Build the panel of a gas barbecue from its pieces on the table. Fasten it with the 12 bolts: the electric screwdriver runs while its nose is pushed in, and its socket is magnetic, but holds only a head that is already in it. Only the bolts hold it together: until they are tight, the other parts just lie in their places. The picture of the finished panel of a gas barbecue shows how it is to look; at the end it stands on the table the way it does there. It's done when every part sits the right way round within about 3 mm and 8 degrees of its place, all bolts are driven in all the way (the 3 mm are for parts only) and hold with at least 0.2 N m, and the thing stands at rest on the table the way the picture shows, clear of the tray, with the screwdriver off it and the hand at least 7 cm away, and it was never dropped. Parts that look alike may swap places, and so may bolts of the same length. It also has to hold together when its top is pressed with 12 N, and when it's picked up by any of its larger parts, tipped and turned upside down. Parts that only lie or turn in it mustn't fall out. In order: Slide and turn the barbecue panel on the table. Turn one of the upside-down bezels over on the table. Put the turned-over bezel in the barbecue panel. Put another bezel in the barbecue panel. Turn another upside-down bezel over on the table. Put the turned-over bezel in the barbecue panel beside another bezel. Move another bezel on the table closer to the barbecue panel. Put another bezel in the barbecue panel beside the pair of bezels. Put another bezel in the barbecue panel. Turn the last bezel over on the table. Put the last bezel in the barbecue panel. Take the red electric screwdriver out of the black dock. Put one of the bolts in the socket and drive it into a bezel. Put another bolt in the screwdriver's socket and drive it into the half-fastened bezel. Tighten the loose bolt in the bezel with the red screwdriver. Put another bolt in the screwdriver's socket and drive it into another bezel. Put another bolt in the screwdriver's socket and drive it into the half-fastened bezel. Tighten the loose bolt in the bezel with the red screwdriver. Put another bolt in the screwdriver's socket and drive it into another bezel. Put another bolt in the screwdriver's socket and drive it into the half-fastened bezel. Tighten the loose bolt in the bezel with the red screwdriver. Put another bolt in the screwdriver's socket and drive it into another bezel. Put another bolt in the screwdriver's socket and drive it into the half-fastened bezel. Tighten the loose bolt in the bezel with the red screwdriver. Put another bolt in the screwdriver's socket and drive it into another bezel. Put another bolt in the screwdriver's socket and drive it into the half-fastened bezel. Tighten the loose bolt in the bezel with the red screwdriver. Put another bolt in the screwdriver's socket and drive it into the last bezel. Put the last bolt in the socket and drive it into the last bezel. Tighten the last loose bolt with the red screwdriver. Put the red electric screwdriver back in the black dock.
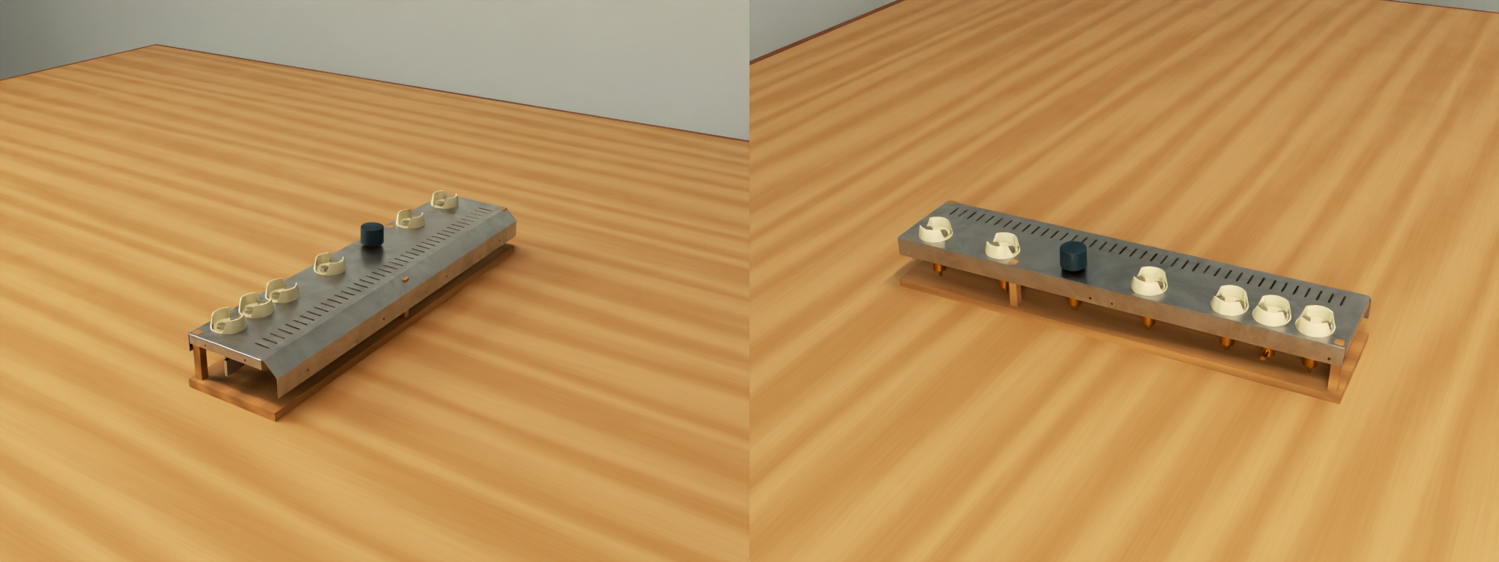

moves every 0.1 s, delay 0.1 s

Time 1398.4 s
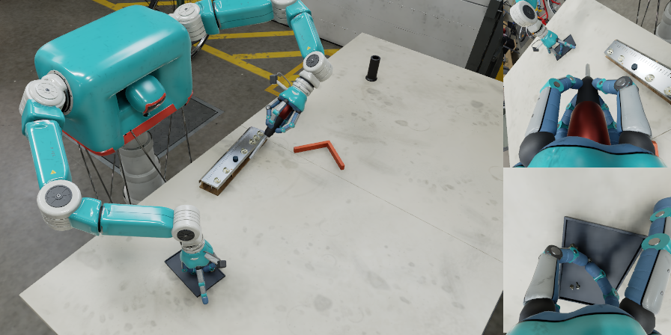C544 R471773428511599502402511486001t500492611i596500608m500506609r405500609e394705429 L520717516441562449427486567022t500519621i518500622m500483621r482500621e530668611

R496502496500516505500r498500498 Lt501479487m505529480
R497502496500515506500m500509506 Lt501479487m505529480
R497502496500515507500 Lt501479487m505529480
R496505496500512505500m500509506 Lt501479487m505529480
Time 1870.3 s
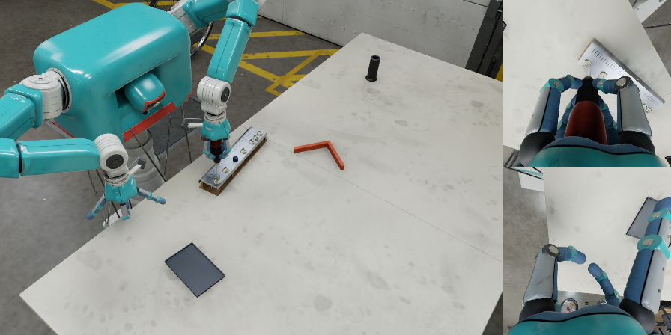C544 R421738451500600501526500403010t500488611i597500608m500512611r407500611e359661424 L478734505499600496422502562022t500519621i518500622m500483621r482500621e499636561

Lt499479487i469503477m496530479r533503476
Lt499479487i469503478m496530479r533503477
Lt499479487i469503478m496530479r532503477
Lt499479487i469503478m496530479r533503477
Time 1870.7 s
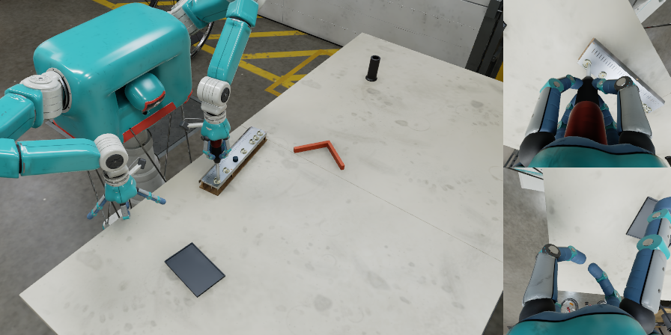C544 R421738451500600501526500403010t500488611i597500608m500512611r407500611e359661424 L478734505499600496422502562022t500519621i518500622m500483621r482500621e499636561

Lt499479487i469503478m496530479r533503476
Lt499479487i469503477m496530479r533503476
Lt499479487i469503478m496530479r533503477
Lt499479487i469503478m496530479r532503477
